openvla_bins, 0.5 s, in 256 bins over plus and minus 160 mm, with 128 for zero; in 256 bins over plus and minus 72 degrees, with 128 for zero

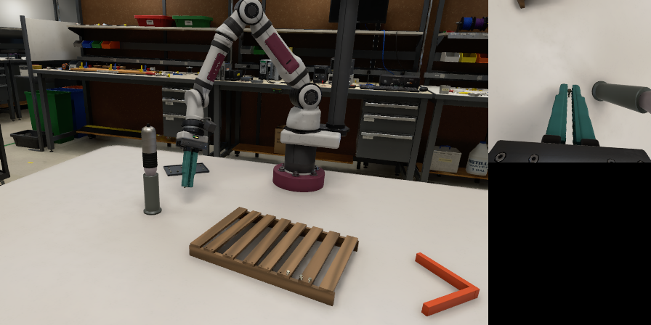R -157 56 988, -9 98 -15, -80 -16 -58, 6. Camera 428, 3 -95 -31

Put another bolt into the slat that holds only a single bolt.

159 154 49 109 121 110 19
